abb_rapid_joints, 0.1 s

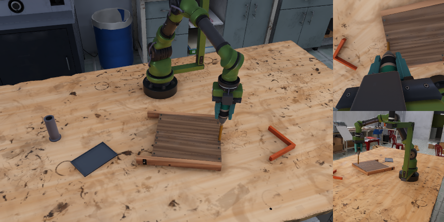R joints -13 28 -1 82 -23 83 11, 458 98 179, -1 0 -100, -40 -92 0, 35. Camera 1163 -335 857, -74 23 -64, 30 95 0
MoveAbsJ [-12.9,27.7,-1.3,82.4,-22.9,83.2,11.0], vmax, fine, tool0;
g_MoveTo 35.4;

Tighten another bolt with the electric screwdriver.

MoveAbsJ [-12.9,27.6,-1.3,82.8,-22.7,82.9,11.1], vmax, fine, tool0;
g_MoveTo 0.7;
